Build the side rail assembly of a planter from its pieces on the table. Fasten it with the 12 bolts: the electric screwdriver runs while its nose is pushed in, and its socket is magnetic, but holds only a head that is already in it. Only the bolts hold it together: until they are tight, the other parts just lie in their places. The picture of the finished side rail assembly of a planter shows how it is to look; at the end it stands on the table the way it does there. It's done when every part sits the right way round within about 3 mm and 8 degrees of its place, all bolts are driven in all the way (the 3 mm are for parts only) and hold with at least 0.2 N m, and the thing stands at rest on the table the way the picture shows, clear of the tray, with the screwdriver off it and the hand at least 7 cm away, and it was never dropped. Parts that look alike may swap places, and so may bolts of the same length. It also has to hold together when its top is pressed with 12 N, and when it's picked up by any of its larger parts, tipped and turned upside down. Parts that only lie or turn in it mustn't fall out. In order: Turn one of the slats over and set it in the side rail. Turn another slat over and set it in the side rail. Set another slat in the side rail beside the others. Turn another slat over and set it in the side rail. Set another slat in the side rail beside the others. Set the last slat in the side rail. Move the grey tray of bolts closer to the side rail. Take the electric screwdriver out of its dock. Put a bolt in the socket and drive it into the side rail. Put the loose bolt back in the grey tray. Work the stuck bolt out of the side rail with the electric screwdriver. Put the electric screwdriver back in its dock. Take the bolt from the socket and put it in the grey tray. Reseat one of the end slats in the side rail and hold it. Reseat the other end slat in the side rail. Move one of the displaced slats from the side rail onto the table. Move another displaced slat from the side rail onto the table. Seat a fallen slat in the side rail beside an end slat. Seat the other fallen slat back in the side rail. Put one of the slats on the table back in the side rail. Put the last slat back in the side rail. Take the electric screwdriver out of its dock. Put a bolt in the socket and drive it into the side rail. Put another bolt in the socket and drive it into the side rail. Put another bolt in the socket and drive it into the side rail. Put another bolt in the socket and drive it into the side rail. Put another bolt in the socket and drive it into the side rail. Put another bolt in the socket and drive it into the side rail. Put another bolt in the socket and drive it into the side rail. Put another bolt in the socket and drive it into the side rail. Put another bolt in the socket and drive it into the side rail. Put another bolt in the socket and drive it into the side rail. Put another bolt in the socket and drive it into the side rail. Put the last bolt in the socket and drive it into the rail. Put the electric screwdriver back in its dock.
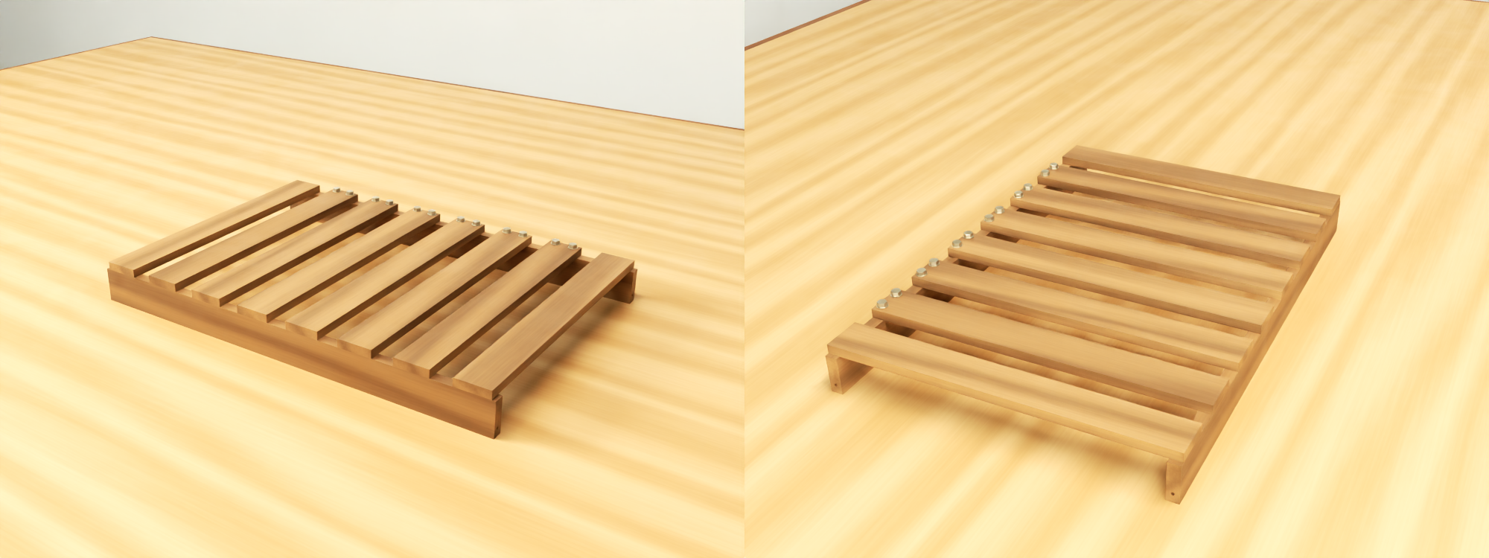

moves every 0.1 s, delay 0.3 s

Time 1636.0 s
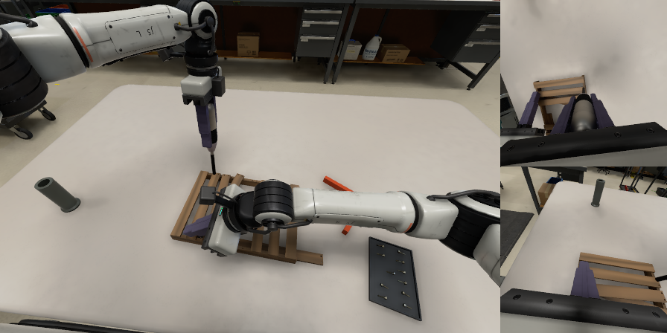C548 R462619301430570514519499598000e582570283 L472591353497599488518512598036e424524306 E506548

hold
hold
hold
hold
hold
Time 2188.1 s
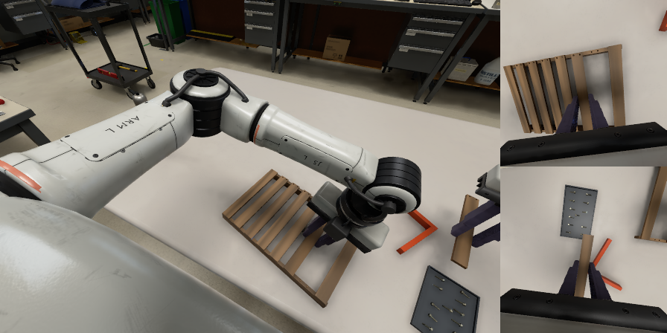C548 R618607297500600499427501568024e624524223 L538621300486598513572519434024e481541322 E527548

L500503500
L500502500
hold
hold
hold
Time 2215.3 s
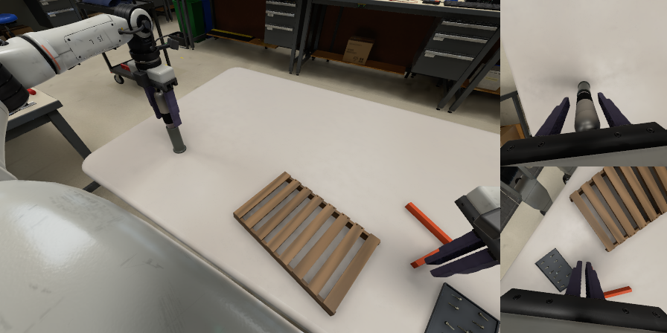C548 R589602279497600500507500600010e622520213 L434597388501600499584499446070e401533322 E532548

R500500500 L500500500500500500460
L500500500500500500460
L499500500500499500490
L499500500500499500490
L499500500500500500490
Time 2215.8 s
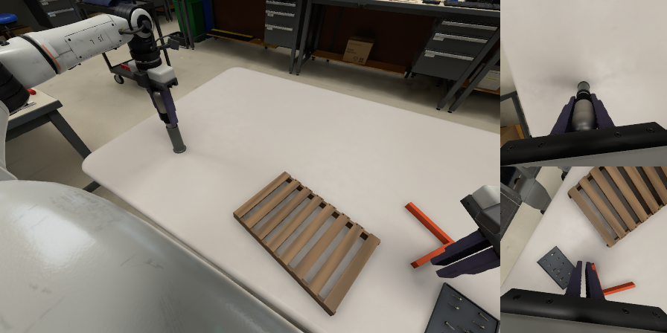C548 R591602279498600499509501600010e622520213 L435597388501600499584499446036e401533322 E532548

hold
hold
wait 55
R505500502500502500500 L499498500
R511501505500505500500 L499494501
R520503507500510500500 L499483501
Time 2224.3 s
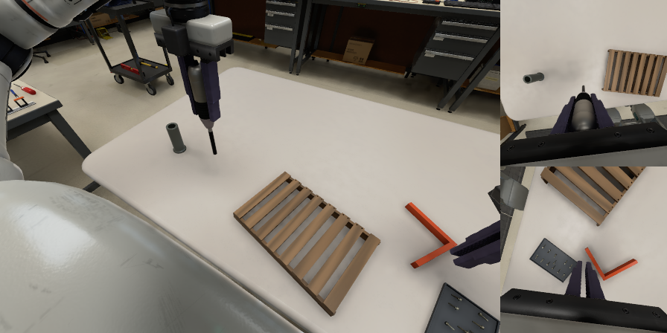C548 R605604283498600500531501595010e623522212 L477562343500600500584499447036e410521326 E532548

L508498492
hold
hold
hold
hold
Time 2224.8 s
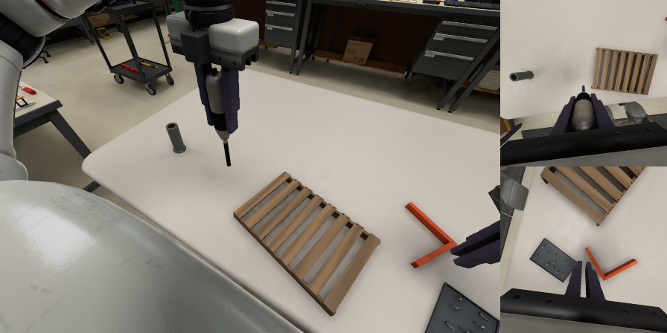C548 R605604283498600500531501595010e623522212 L487561332501600499585499447036e416517328 E532548

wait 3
R500500499 L501499500 B500500497
R503500495500501500500 L505499500500501500500 B500500486
R508500487500503500500e502497486 L513499500500503500500 B500500469
R513500478500506500500 L523498499500505500500 B500500453
R514500474500507500500 L527498498500507501500 B500500442
R511500477500505500500 L523498499501506500500e520492505 B500500438
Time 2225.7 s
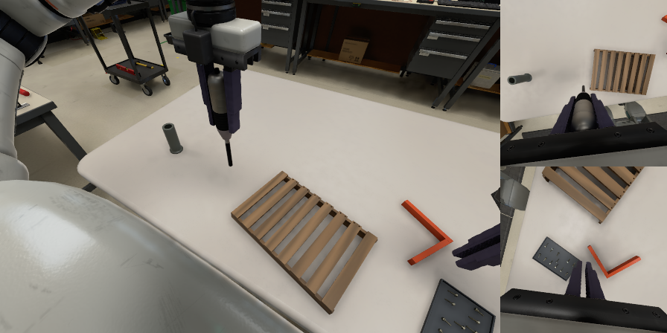C548 R607604280499600500533501594010e623522211 L490561332501600499583498445036e417517328 E532548

R507500485500503500500 L514499499501503499500 B500500440
R501499496 L503499500 B500500448
R496500507500499500500 L493499501500499500500 B500500462
R491500517500496500500 L483499501500496500500 B500500479
R487500524499494500500 L475499501500494499500
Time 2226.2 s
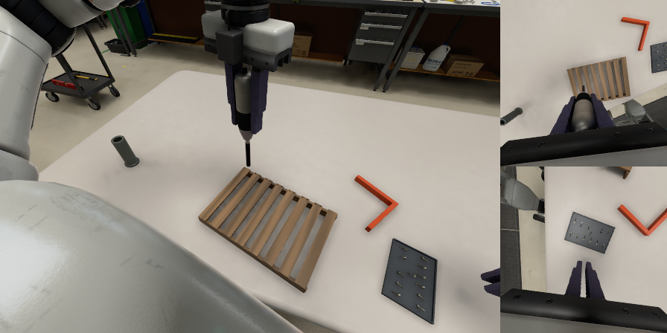C548 R611605268498600500542500591010e624522199 L499561330501600499578499438036e424515329 E532548

R486499525499494499500 L473499500500494499500
R489499519500495499500 L480498500499495500500
R495500509 L491498499
R499501503 L497498499500499501500
hold
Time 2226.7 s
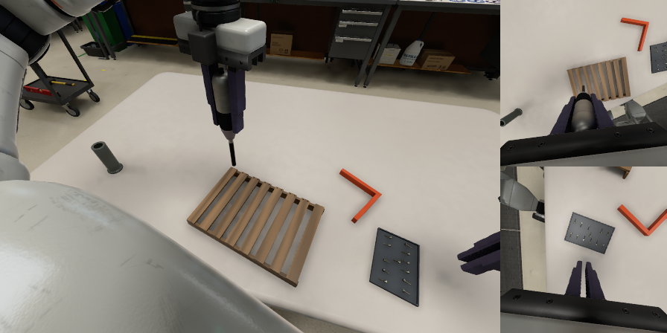C548 R606606280499600499534501594010e622523209 L489563332502600500583498444036e417518329 E532548

hold
hold
hold
hold
hold
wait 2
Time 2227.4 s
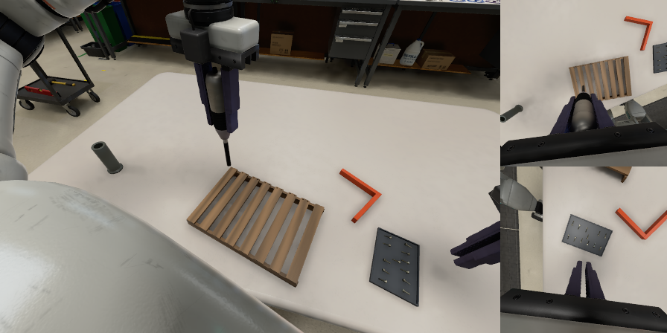C548 R604606283499600500532501595010e622523212 L486562332501600499584499446036e415519329 E532548

E493500
E471500
E439500
E412500
E400500
E410500
E439500
hold
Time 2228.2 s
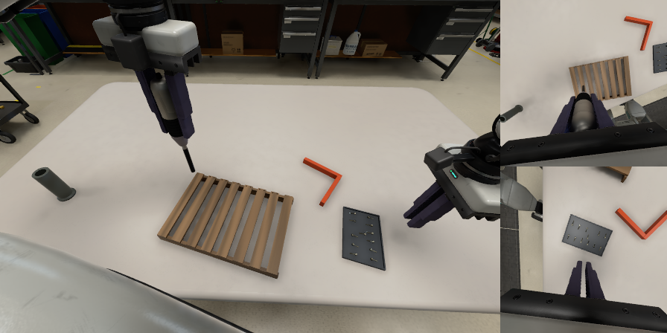C549 R590605303499600500512501599010e622522237 L464562327501600499594499465036e396518308 E517548

hold
hold
hold
hold
hold
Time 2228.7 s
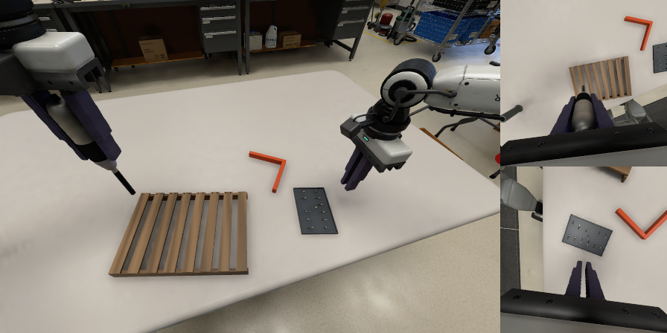C547 R565604328499600499479501598010e616521276 L438561311501600500600499497036e379517271 E501548

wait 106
R498502498500501500500
R493505495500503500500
R487510490500506500500
R479515484500511500500
R473519479500514500500
R471521479500514500500
R475518482500512501500
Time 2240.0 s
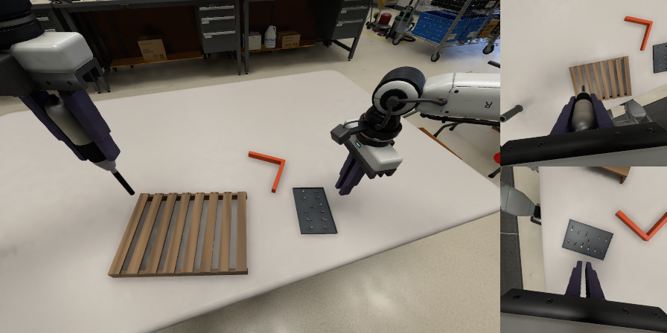C547 R561607325499600499486501599010e615522278 L438561310501600500600499497036e379517271 E501548

R483513486500509501500
R490507492500505501500
hold
hold
hold
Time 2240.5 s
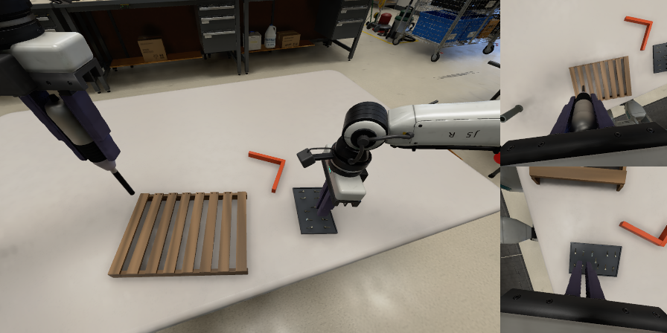C547 R549616316499600500507500600010e610525283 L438561310501600500600499497036e379517271 E501548

hold
R500500500
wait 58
R500501500500501500500
R499506499
R498512499
R497518500
R497521500e493507506
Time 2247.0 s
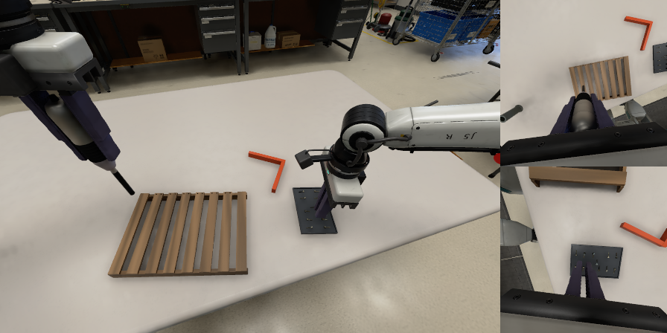C547 R548617315499600500509501600010e610525283 L438561310501600500600499497036e379517271 E501548

R498517500
R499511500
R500507499
hold
R501501500
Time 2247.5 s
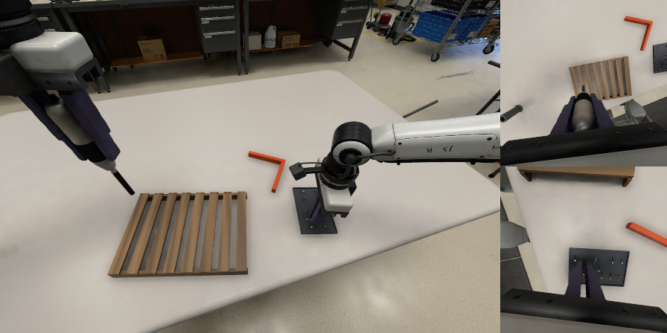C547 R546625315499600499509501600010e608528285 L438560310501600500600499497036e379517271 E501548

R501501500500500500491
hold
hold
hold
hold
hold
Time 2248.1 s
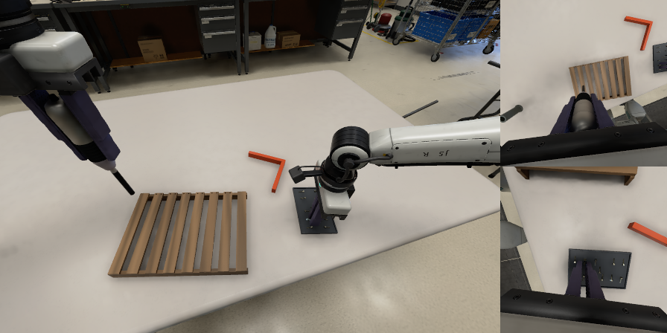C547 R546627315498600500509500600009e608529286 L438560310501600500600499497036e379517271 E501548

hold
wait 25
R500499499 L502500502500500499500
R500495500 L506501505500500497500
R496490503500500502500 L513504512500500493500
R489485506500500506500 L521508520500500488500
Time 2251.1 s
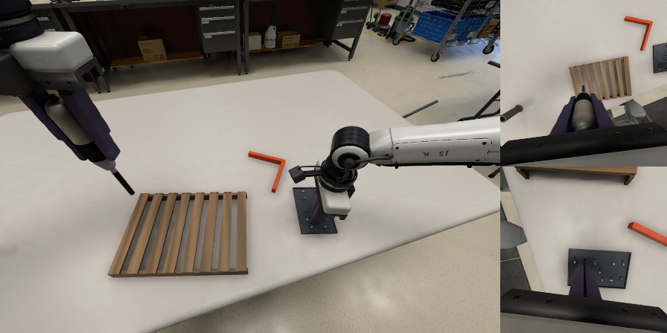C547 R546627315499600500509500600002e608529286 L438560310501600500600499497036e379517271 E501548

R480484511500499511500 L526512526500500484500
R470487517500499518500 L530513530500500482500
R462490520501499523500 L533513532500500481500
R458491523501499525500 L535514533500500480500
R456490524502499526500 L533513532501500481500
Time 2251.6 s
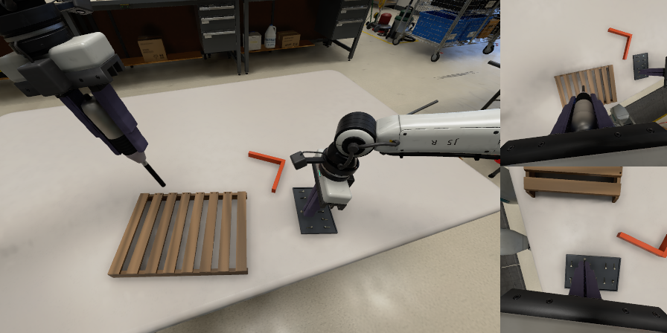C547 R540621319486599500508502600002e609528285 L448565320522598499598478497036e380520273 E501548

R455489524502500527500 L529510529501499482500
R456488524502500527500 L524507524501499485500
R456488524502499527500 L517505517500500490500
R458488523502499526500 L510502510500500494500
R460488520502500524500 L505500504
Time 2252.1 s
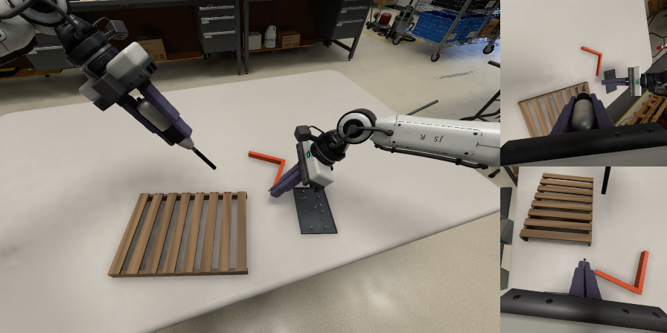C547 R516616331443582501505503600002e610540284 L465572337553584498584447498036e384530280 E501548

R466487516502500520500
R474488511501500514500
R483490507501500508500e490507503
R491493503
R496495500500501501500
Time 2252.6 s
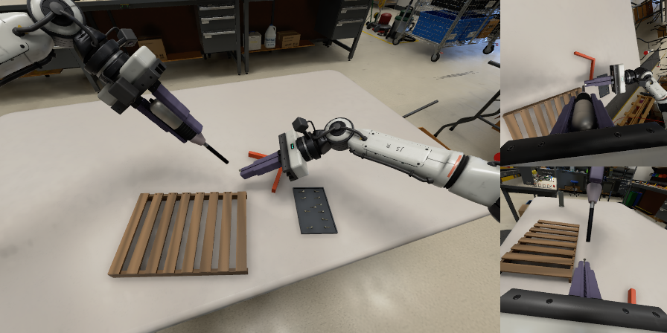C547 R496610342415553501503502600002e602559285 L469574341560580498580440498036e387533282 E501548

hold
hold
R500500500
hold
hold
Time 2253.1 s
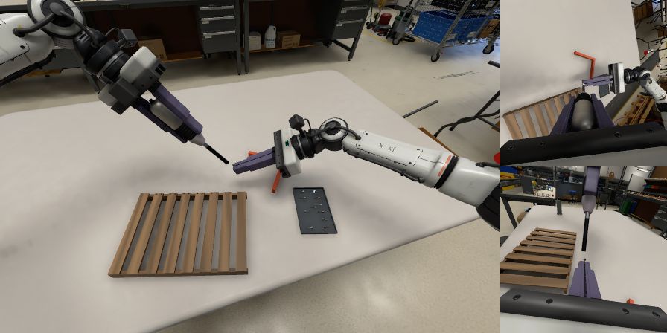C547 R491607344412547502503502600002e599560286 L469574341560580498580440498036e386533282 E501548

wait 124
R499498499
R498496498
R497494497
R496493496
R495493497500499500500
R495495499
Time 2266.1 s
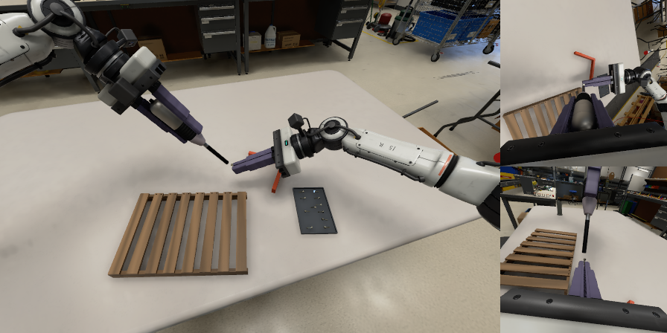C547 R491606343412547502503502600002e599560286 L469574341560580498580440498036e386533282 E501548

R497496500
R499497500
R499497500500500500500
R498498500500500499500
R498498500500500496500
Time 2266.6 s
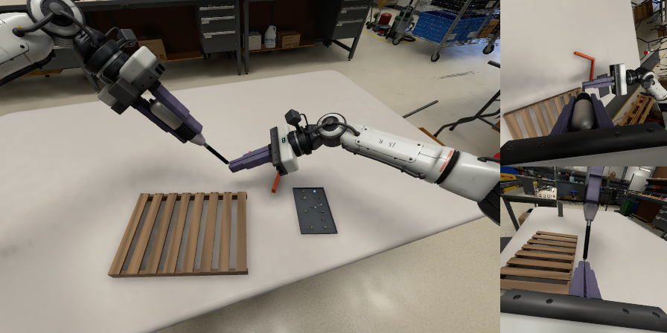C547 R489603342412547501503502600002e599558287 L469574341560580498580440498036e387533282 E501548

R498498500500500493500
R499498499500500490500
R500498499500500488500
R501498499500500487500
R501498500500500488500
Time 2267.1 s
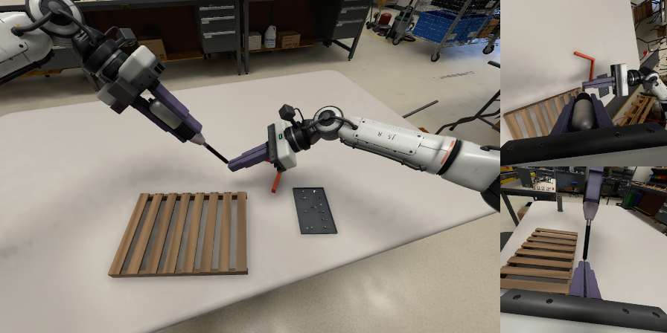C547 R489603342416555502503502600002e598554289 L469573341560580498580440498036e386533282 E501548

R501498500500499492500
hold
hold
hold
R499499500
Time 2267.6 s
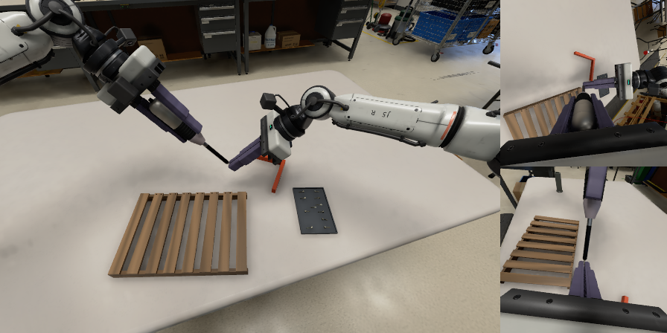C547 R490602342430571501503501600002e593542294 L469573341560580498580440498036e387533282 E501548

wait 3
R500499500 L501500499503504500500
R501500499 L500500499509512500500
L500501500513518500500
L499501501515521500500
L499500501516522500500
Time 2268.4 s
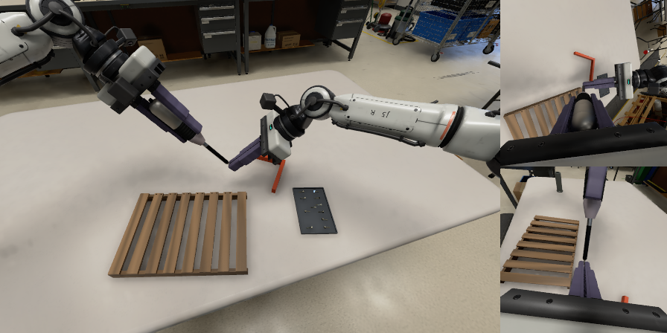C547 R490602342429571501503501600002e593542294 L469574341560580498580440497036e386533282 E501548

L500500500517523500500e500500500
L500500501518524500500
L499500501519525500500
R500499500 L499501501518525499500
L499500501518524500500
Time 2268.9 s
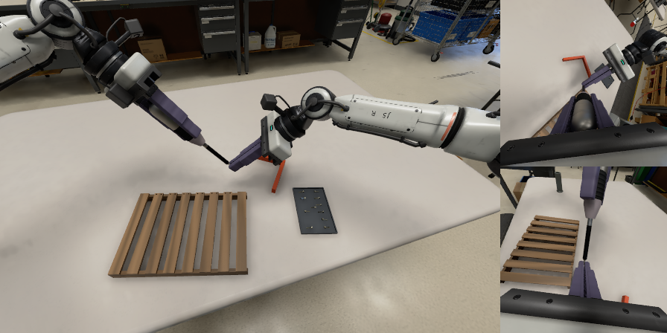C547 R490603342429571501503501600002e594542294 L469574341560580498568448449036e387535282 E501548

R500499500 L500499501515520500500
L500499501510513500500
L500499500503504500500
L500499500496495500500
L500499499494492500500
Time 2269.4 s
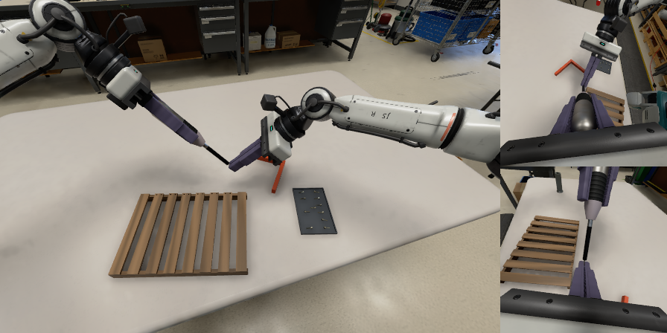C547 R490603342429570501503501600001e594542294 L468576341559581497536471411036e387537282 E501548

L500499500497495500500
R500499500 L500499500
hold
hold
hold
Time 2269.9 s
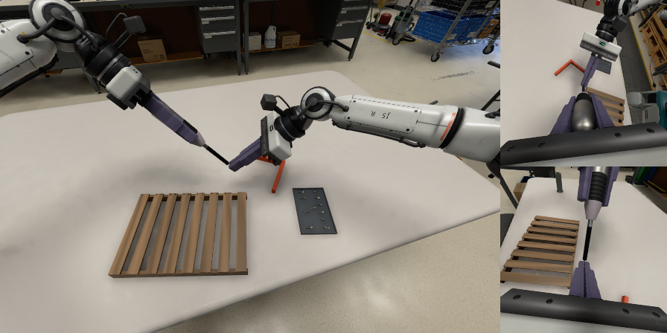C547 R490603342429570501503501600001e593542294 L468576341559580497538469413036e387537282 E501548

hold
hold
hold
hold
hold
hold
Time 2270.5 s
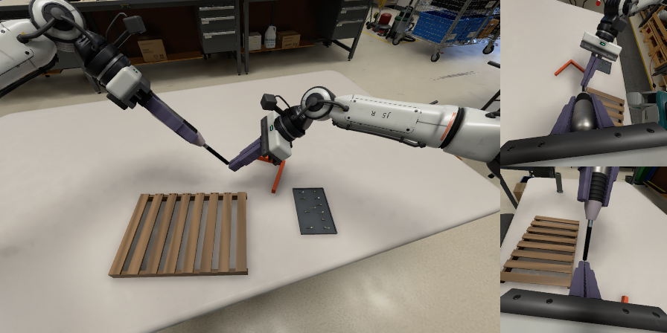C547 R490603342429570501503501600002e594542294 L468576341559580497538469413036e387537283 E501548

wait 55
R500500499500500500523
hold
hold
R500500500
hold
R503500500
R507499499499501500485
R513498499497503499500 L499499499499498502500
R518499499494506498500 L498500498497496504500
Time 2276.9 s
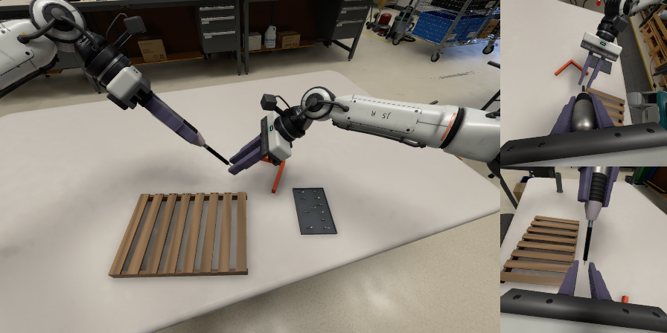C547 R490603342429570501503501600025e594542294 L468576341559580497538469413036e387537283 E501548

R521501498489512496500 L497501496494492506500
R521504497484518494500 L495502495491487509500
R520505497481522493500 L493503494490483512500
R519507496480524493500 L492503493490480514500
R519507497480525492500e501481499 L491503492490478516500
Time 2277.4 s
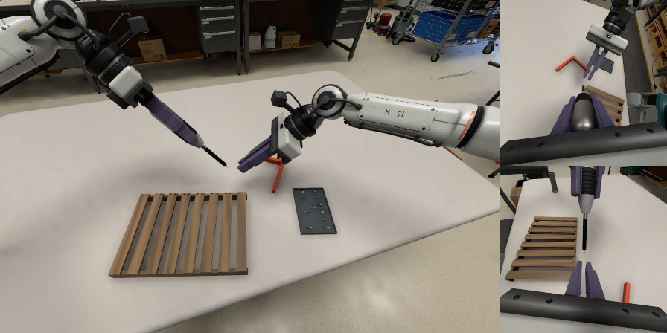C547 R497603341431573502514511598010e598540291 L467576340555584497546467417036e387536283 E501548

R519507496481526492500 L491503492490477516500
R518507496482527492500 L490503492492476515500
R519509496482528492500 L490505491493476515500
R519506497483528492500 L491503492495477515500
R519506496484528492500e496482499 L492503492496478515500
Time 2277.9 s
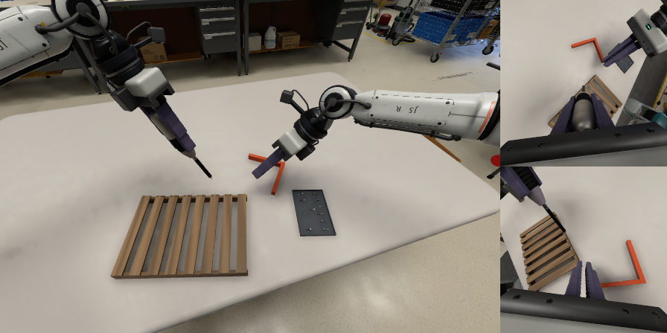C548 R511613343443582502558538572010e603538294 L466585340531595497581472448036e394535290 E501548

R519506497485529492500 L493505494498481512500e511494505
R519505498486530492500 L495506496499486509500
R519504497487530492500 L497504497500492505500
R519505496488530492500 L499505498499497502500
R519506496489530492500 L500504499499499500500
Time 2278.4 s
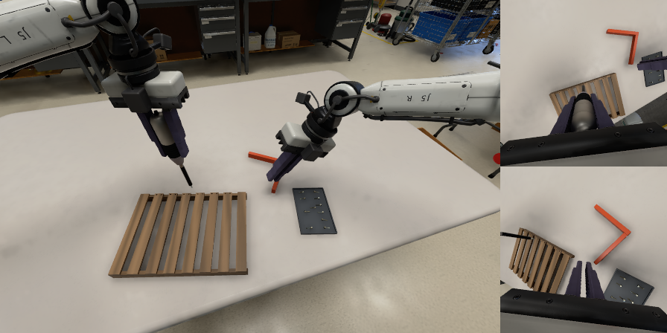C547 R518609336457590502589542518010e599523290 L458582333506600496599494489036e396524289 E501548

R519506497490530491500
R519506497491531491500e498495500
R519505497492532492500e503502499
R520505497493532492500e502500499
R520505497494532492500e500500500
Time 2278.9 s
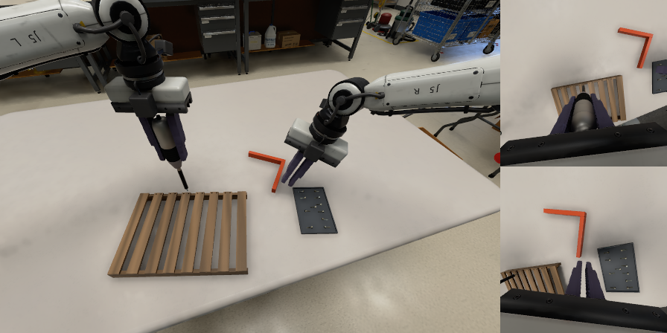C547 R528611335472596502587526458010e597514289 L458583332501600496600499497036e398522290 E501548

R519505496495532492500e500500500
R519505496496532492500e501502500
R518504497497531492500e501502500
R517504497498528493500e502505500
R514504497499522494500
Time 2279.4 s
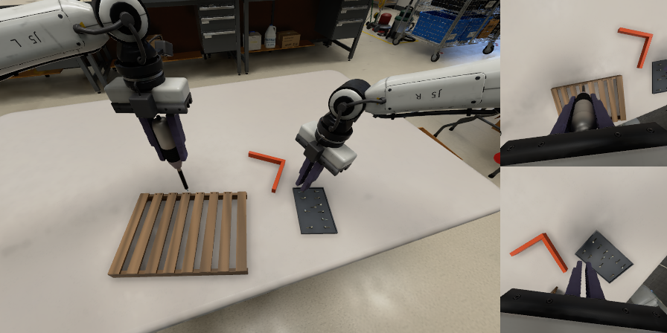C547 R537614333487599502553509416010e598514289 L458583332501600496600498497036e398522290 E501548

R509503498499515496500
R504501499499507498500
R502500500500502499500
hold
R499500500500500500500
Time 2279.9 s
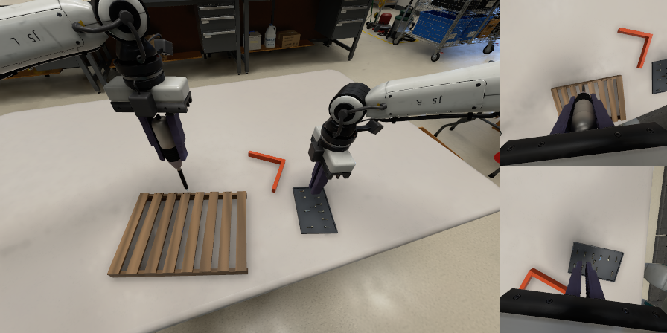C548 R543619332501600501505501400010e596518289 L456586332501600496600498497036e396525290 E501548

hold
hold
hold
hold
hold
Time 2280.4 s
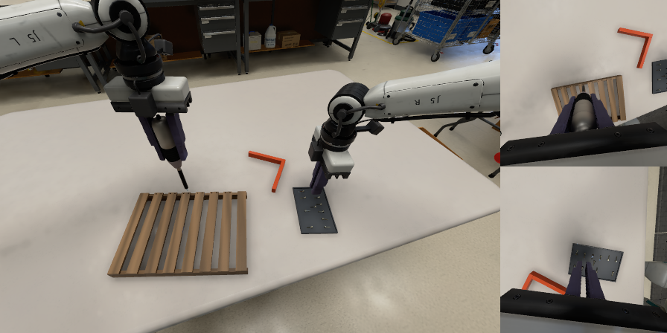C547 R546616332502600500502500400010e598515289 L458583332501600496600498497036e398522290 E501548

hold
hold
hold
hold
hold
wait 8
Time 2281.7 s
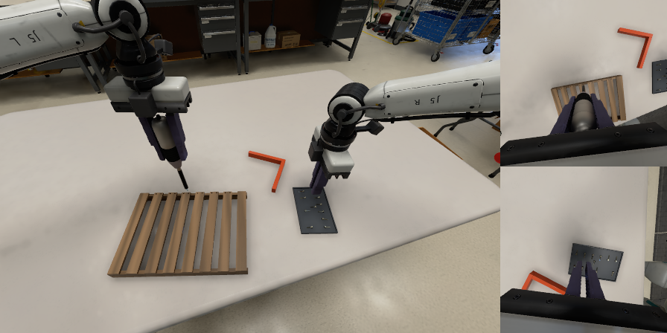C547 R546616332501600500503500400010e598515289 L458583332501600496600498497036e398522290 E501548

hold
hold
hold
hold
hold
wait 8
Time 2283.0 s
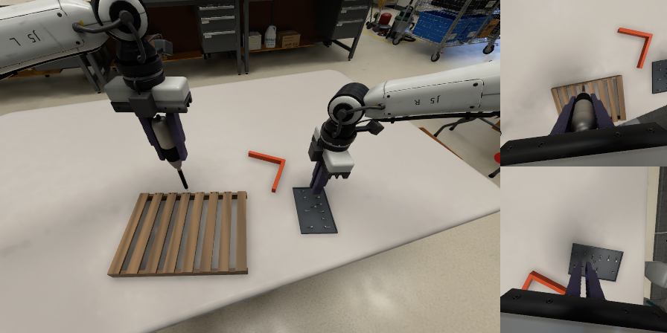C547 R546616332501600500503500400010e598515289 L458583332501600496600498497036e398522290 E501548

hold
hold
hold
hold
hold
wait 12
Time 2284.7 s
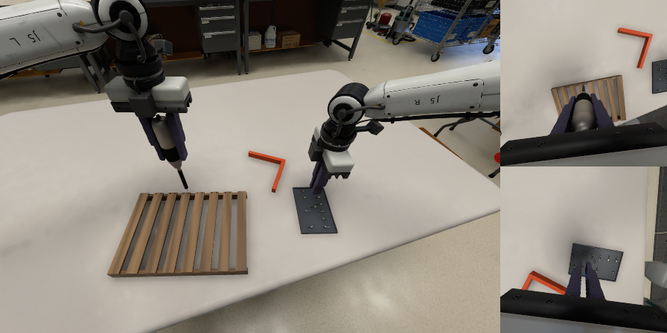C547 R546616332501600500503500400010e598515289 L458583332501600496600498497036e398522290 E501548

hold
hold
hold
hold
hold
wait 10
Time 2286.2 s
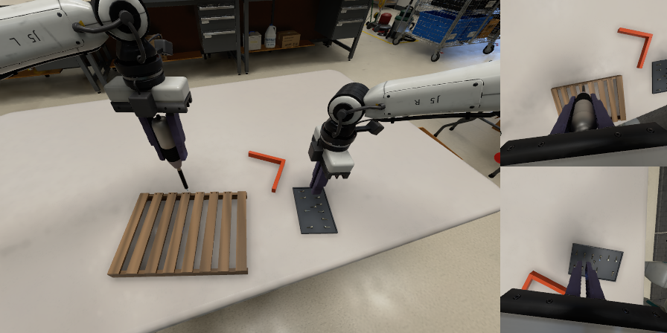C547 R546616332501600500503500400010e598515289 L458583332501600496600498497036e398522290 E501548

hold
hold
hold
hold
hold
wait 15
